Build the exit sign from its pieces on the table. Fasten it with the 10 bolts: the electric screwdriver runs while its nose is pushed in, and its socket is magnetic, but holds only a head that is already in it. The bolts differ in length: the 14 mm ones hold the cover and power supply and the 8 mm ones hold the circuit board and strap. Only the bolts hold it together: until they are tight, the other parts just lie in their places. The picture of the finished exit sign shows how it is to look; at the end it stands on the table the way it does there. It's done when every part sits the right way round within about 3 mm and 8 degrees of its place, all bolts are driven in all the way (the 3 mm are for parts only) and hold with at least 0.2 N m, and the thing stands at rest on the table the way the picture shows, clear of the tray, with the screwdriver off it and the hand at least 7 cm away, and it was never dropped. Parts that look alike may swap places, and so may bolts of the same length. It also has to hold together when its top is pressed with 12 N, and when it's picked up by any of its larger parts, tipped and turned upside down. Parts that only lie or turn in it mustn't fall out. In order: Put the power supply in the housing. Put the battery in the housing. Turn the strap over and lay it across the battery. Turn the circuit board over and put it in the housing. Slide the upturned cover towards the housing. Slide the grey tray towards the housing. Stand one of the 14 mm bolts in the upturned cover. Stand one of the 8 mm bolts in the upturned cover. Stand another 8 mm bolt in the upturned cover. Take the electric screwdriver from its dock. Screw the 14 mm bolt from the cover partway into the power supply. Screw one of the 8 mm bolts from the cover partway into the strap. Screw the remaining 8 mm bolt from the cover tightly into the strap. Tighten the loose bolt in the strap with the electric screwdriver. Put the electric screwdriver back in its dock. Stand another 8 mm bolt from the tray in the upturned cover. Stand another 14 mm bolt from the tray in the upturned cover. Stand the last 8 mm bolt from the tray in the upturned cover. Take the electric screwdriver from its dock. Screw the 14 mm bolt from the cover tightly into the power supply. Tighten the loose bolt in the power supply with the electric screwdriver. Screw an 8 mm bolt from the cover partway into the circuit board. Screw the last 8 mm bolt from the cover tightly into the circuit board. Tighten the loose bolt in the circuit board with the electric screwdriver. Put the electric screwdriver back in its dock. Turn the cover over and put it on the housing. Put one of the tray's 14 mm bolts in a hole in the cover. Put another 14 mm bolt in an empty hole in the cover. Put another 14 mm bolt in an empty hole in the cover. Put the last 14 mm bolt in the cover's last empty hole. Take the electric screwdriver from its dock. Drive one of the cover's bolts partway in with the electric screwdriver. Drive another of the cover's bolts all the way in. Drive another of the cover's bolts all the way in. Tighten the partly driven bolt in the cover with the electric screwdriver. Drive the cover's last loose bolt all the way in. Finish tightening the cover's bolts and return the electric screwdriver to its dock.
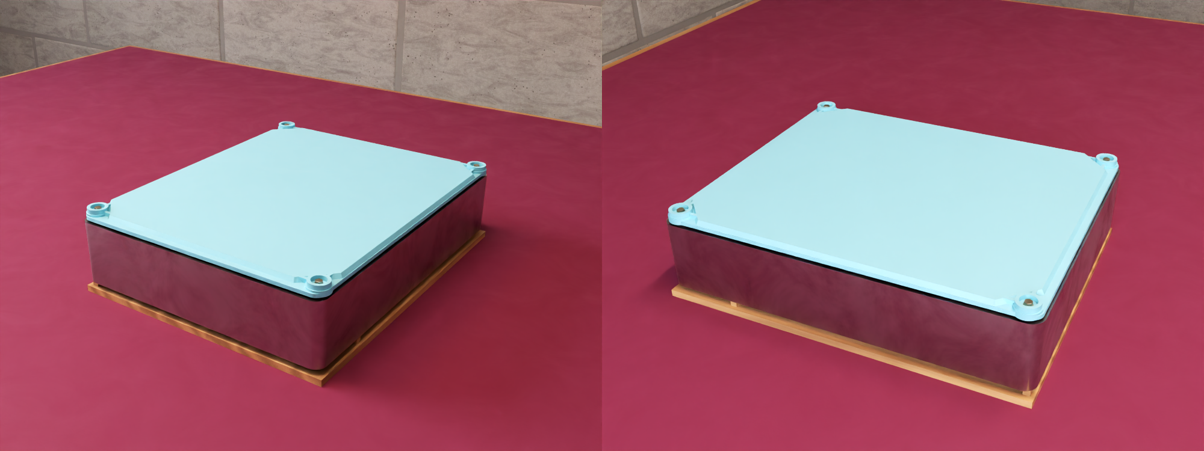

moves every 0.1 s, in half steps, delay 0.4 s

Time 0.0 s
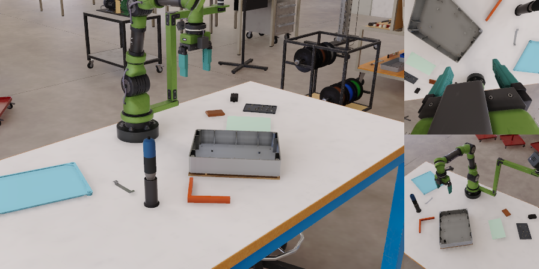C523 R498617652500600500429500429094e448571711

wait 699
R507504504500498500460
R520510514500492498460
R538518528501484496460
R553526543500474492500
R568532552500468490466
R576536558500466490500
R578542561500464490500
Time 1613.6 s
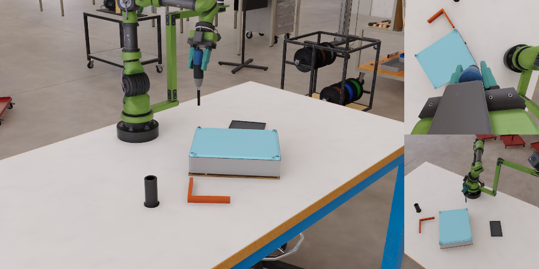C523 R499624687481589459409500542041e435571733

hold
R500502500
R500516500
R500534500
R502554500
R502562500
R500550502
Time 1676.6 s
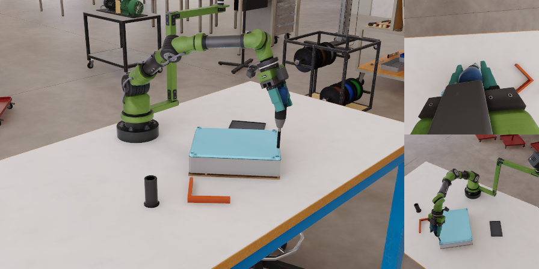C523 R570640625536589473442499419041e479603671

hold
hold
hold
hold
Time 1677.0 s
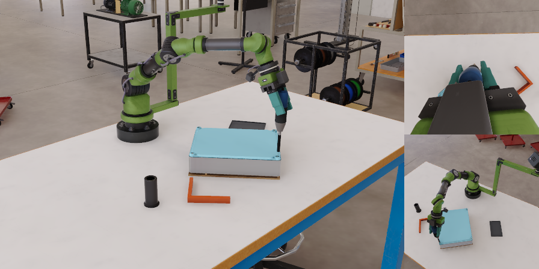C523 R570641625537589473442499418041e479603671

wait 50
R498500500
R499508502
R499514502
R499516502
R497514505
R499506504
hold
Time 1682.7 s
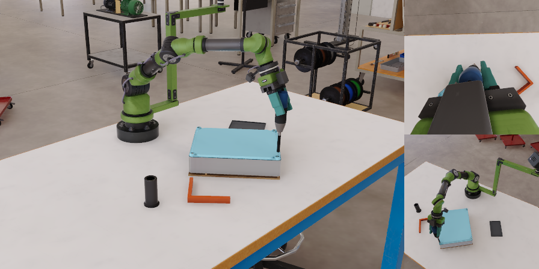C523 R570643625536589473442499418041e478603671

hold
hold
hold
hold
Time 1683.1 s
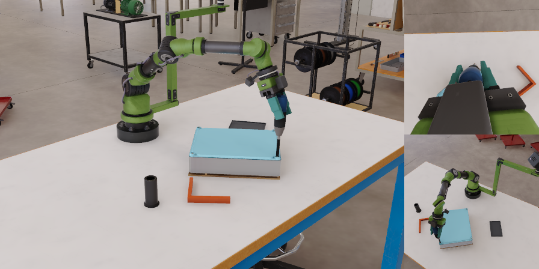C523 R570646626537589473442499418041e477602670

R500500500
R500504498
R500508498
R500508498
R500508500
R500510500
R499512502
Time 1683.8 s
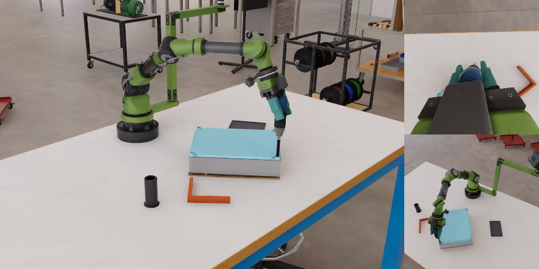C523 R570646625537589473442499418041e477603670

R499514502
R500514502
R500514502e498510490
R500514502
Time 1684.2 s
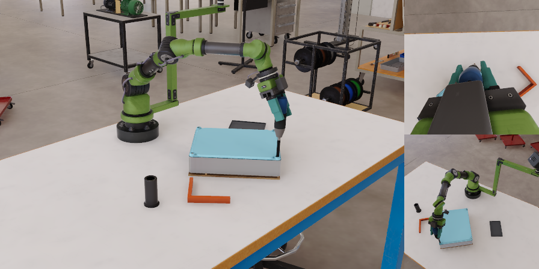C523 R570647625537589472442498418041e476602670

R500516502
R499516502
hold
hold
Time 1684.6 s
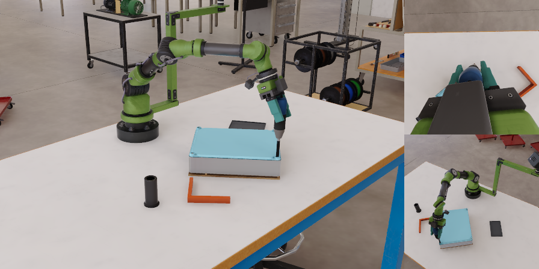C523 R570648626537589472443498418041e476603669

hold
hold
hold
hold
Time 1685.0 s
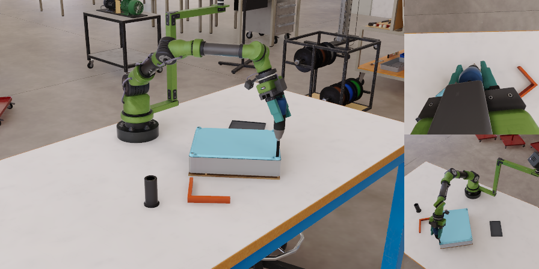C523 R569648626537588472442498418041e475603669

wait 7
R500514500
R502506500
R502498500
R502490501
R502486501
R500478502
R500472502
R500478500
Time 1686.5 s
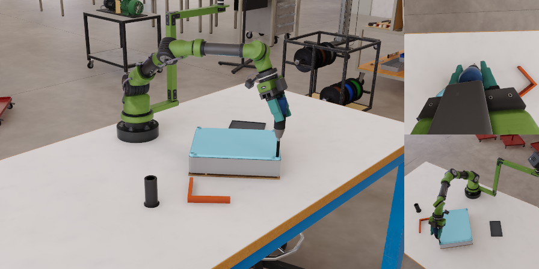C523 R570647626537589472442498418041e476603669

R500486500
hold
hold
hold
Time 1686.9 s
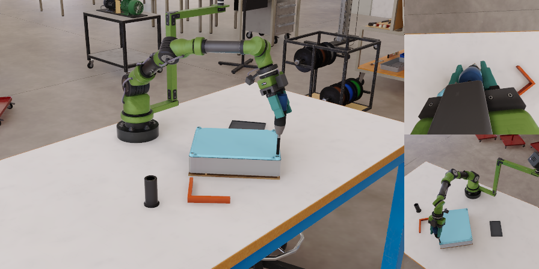C523 R570644626536589473442499418041e477603670

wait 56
R498496500
R492486500
R482476500
R451478503
R419486507
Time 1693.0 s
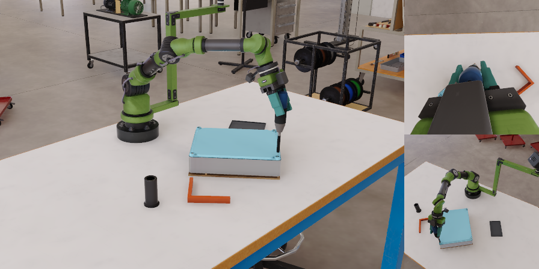C523 R570642626536589473442499418041e477603671

R399492510
R392492511e392448513
R390494514
R393498515
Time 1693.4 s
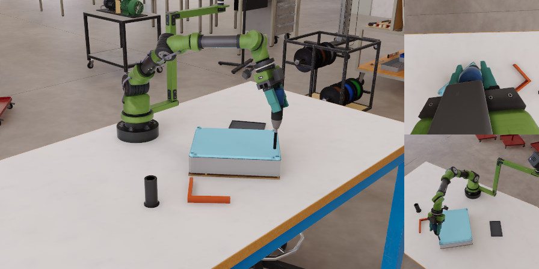C523 R562639626537589472442499418041e466595671

R396500512
R399500510e432462561
R417500505e477452592
R435498503e512454602
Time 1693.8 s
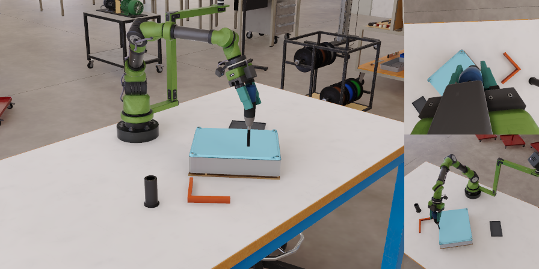C523 R539638629537589472442499418041e444584676

R445496501
R443498501
R427498505
R420498511
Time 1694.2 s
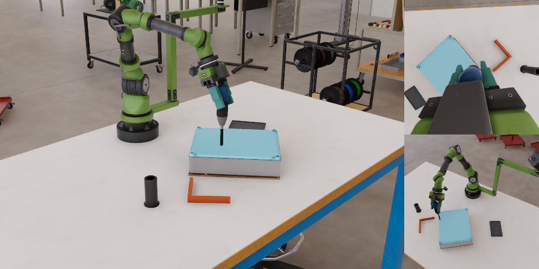C523 R520639631537589473442499418041e437575694

R442506508
R472514505
R492512502
hold
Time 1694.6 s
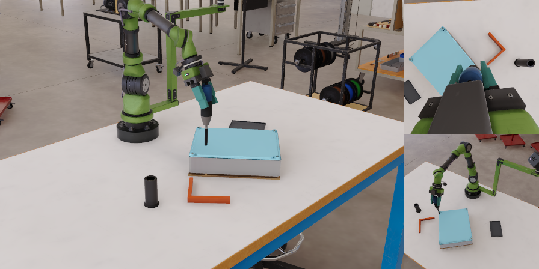C523 R505639631537589472442499418041e442571712

R500498500
hold
hold
hold
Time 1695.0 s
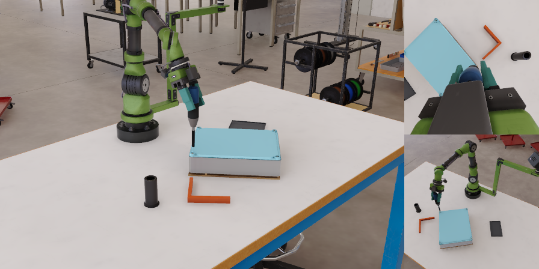C523 R500641632536589473442498418041e442571714

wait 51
R500500500
R498506499
R498512499
R498514499
R498514500
R498508500
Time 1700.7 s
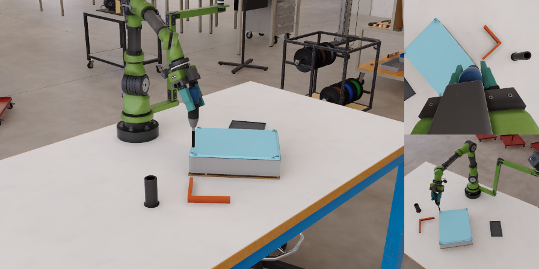C523 R499642632536589473442498418041e442571714

hold
hold
hold
hold
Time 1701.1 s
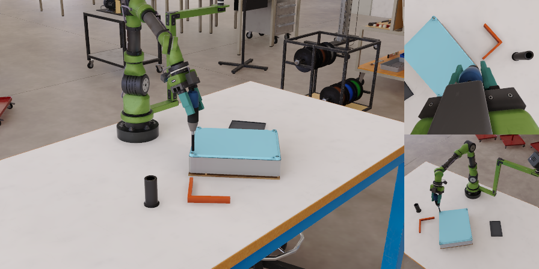C523 R499645632537589473442499418041e442571712

hold
R498498500
R498502499
R498506499
R500508498
R500508500
R500508502
R499506502
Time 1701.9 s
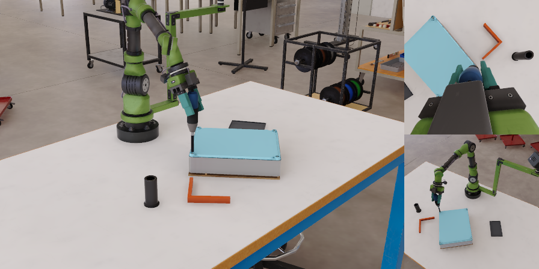C523 R499646632536589473442498418041e441571712

R499506502
R499508502
R499508502
R499510504
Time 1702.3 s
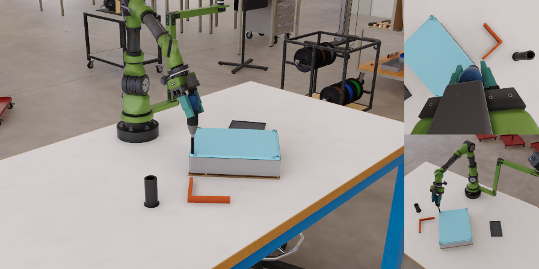C523 R499647632537589472442498418041e441571712

hold
hold
hold
hold
